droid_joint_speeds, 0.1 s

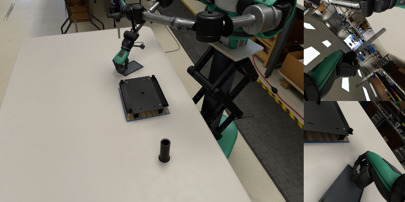R joints 29 64 -54 92 65 -29 -3, 478 -310 10, 2 0 -100, 89 45 2, 0, tips 18 39 106, 20 52 107, 7 45 63, -10 43 56, -22 42 51. L joints 94 -2 -98 69 5 3 -6, 538 -320 389, 79 -61 -6, 62 78 13, 0, tips 35 -64 102, 20 -38 67, 5 -37 67, -10 -33 63, -22 -32 60. Torso joints 310. Base. Camera 865 750 819, -36 -64 -68, -88 48 1

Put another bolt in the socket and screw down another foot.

[0.21, -0.24, 0.01, -0.43, 1.27, -0.40, -1.97, 1.00, 0.000, 0.000, 0.000, 0.000, 0.000, 0.000, 0.000, 0.000, 0.000, 0.000, 0.000, 0.000, 0.000, 0.000, 0.000, 0.00, 0.00, 0.00, 0.00, 0.00, 0.00, 0.00, 1.00, 0.000, 0.000, 0.000, 0.000, 0.000, 0.000, 0.000, 0.000, 0.000, 0.000, 0.000, 0.000, 0.000, 0.000, 0.000, 0.000, 0.000, 0.000, 0.00]
